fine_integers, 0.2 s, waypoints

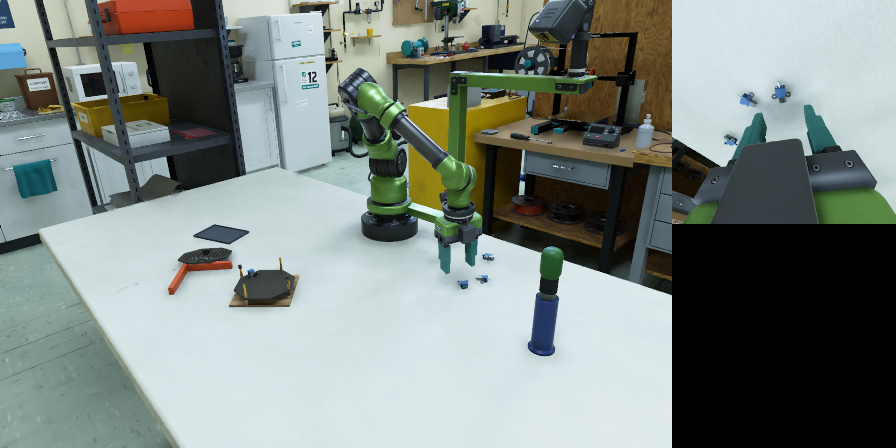R 115 341 55, -9 -4 -99, 93 -35 -7, 56. Camera 946 965 590, -56 -73 -38, -77 63 -6
11510,34120,5479,-25672,-17758,1593,5567

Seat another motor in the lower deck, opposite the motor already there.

11321,34001,3679,-25598,-17873,1594,2067
